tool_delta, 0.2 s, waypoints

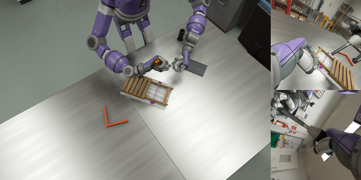R 157 835 546, 82 -14 -55, 44 -45 78, 0, tips 35 63 103, 19 37 70, 5 36 69, -9 32 64. L 202 996 648, -81 48 -32, -42 -10 90, 0, tips 18 -41 105, 19 -53 107, 6 -45 63, -10 -44 55. Base. Camera 1100, -3 89 45, 100 3 0

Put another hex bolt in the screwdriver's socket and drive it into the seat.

R507506503498495503500t499503499i501509486m500509487r498512489 L507500511498510499500t500495498i501504498m500500500r500500500
